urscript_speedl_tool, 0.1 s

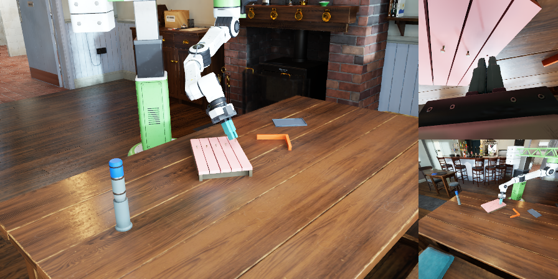R 74 555 1453, 37 86 -36, 71 -1 70, 6. Base. Camera 625, -1 36 93, 100 3 0

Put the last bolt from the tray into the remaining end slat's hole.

speedl(in_tool([0.005, -0.010, 0.012, 0.00, 0.00, 0.00]), a=5)
rq_move(255)
set_base([0.000, 0.000, 0.00])
